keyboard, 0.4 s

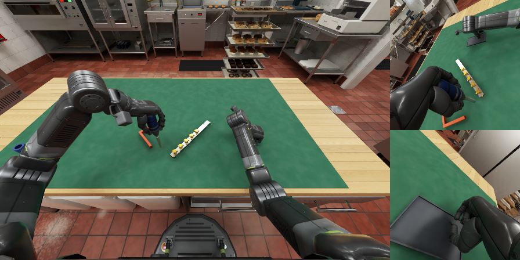R 307 575 424, 12 99 1, 99 -12 11, 3, tips 17 34 106, 18 60 108, 6 44 74, -10 40 66, -21 39 59. L -146 359 313, 0 100 0, -71 0 -71, 25, tips 15 -24 124, 24 -64 126, 6 -65 125, -10 -43 56, -22 -42 51. Base. Head 0 46. Camera 588, 0 76 65, 100 0 0

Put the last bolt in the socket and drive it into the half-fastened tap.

R> f9 w1 x1 L> x15
